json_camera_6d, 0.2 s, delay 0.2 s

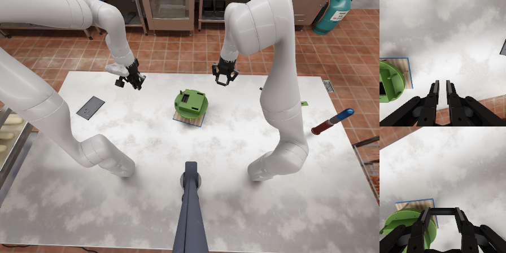R 174 -246 829, -1 49 87, 91 36 -19, 47. L -257 -199 754, 0 44 90, -95 -28 14, 14. Camera 805, 0 -44 -90
{"right": {"position": [0.174, -0.246, 0.829], "rotation": [0.413, -0.792, 0.449, 0.911, 0.365, -0.194], "gripper": 0.047}, "left": {"position": [-0.257, -0.199, 0.754], "rotation": [-0.313, 0.853, -0.416, -0.950, -0.281, 0.139], "gripper": 0.014}}

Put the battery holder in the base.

{"right": {"position": [0.128, -0.239, 0.805], "rotation": [0.701, -0.609, 0.370, 0.713, 0.613, -0.341], "gripper": 0.038}, "left": {"position": [-0.292, -0.201, 0.752], "rotation": [-0.312, 0.853, -0.418, -0.950, -0.280, 0.138], "gripper": 0.014}}
